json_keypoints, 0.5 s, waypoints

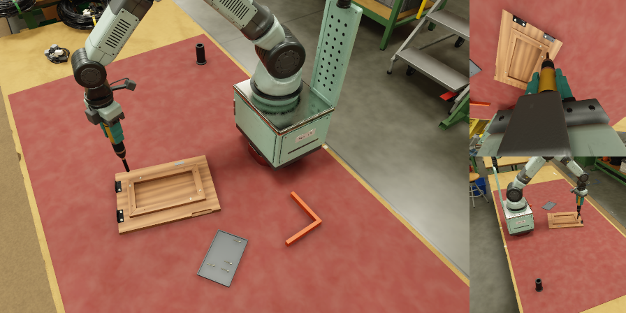R 497 -119 989, 1 1 -100, 36 -93 0, 32. Camera 552 655 1690, -33 -57 -76, -86 51 -1
{"arm": {"points": [495.5, -119.7, 1108.7, 487.4, -94.8, 988.8, 506.1, -143.1, 988.7]}}

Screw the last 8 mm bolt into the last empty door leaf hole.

{"arm": {"points": [534.3, -131.7, 1082.4, 532.6, -121.6, 962.4, 539.9, -140.2, 962.4]}}
